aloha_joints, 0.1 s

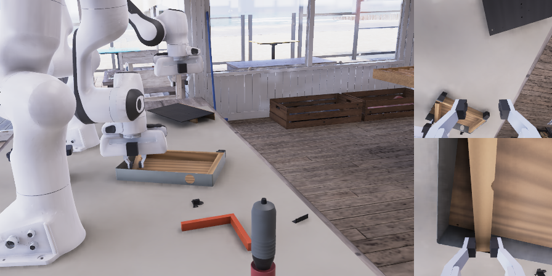R joints 35 13 15 160 -23 10 -9, 263 -57 49, 0 -1 -100, 99 -14 0, 18. L joints 45 -18 -46 151 -19 44 -66, 474 361 222, 0 0 -100, 99 17 0, 44. Camera 260 -1189 486, 19 93 -31, 98 -21 -4
[0.778, -0.320, -0.803, 2.631, -0.334, 0.763, -1.153, 0.55, 0.616, 0.221, 0.269, 2.784, -0.396, 0.168, -0.155, 0.23]

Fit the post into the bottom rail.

[0.779, -0.320, -0.804, 2.631, -0.334, 0.763, -1.153, 0.55, 0.668, 0.224, 0.252, 2.786, -0.390, 0.162, -0.058, 0.00]
